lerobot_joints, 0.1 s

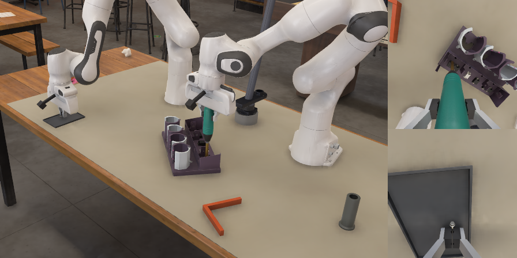R joints -25 34 4 126 -5 21 -194, 570 -554 16, 1 0 -100, -5 -100 0, 2. L joints -78 34 107 149 -44 51 64, 413 142 210, 1 0 -100, 0 -100 0, 36. Camera 1479 1068 888, -65 -61 -46, -70 72 4
{"right_j1.pos": -25.1, "right_j2.pos": 33.5, "right_j3.pos": 3.7, "right_j4.pos": 125.6, "right_j5.pos": -5.4, "right_j6.pos": 20.9, "right_j7.pos": -193.8, "right_grip.pos": 2, "left_j1.pos": -77.9, "left_j2.pos": 34.2, "left_j3.pos": 107.4, "left_j4.pos": 149.2, "left_j5.pos": -44.4, "left_j6.pos": 51.1, "left_j7.pos": 64.1, "left_grip.pos": 45}

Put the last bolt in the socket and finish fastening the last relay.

{"right_j1.pos": -25.2, "right_j2.pos": 33.0, "right_j3.pos": 3.8, "right_j4.pos": 125.8, "right_j5.pos": -5.4, "right_j6.pos": 21.3, "right_j7.pos": -193.8, "right_grip.pos": 0, "left_j1.pos": -77.7, "left_j2.pos": 33.8, "left_j3.pos": 107.1, "left_j4.pos": 149.4, "left_j5.pos": -44.7, "left_j6.pos": 50.8, "left_j7.pos": 64.3, "left_grip.pos": 33}
